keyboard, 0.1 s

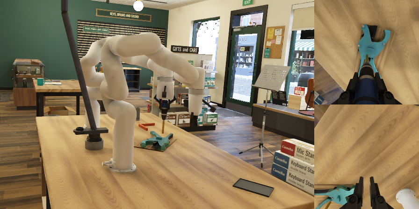R 205 332 1433, 1 100 0, -35 0 -94, 14. L 61 301 1698, 0 100 0, -100 0 10, 35. Camera 1293, 1 17 99, 100 -6 0

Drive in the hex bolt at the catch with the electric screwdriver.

L> d8 s13 x14
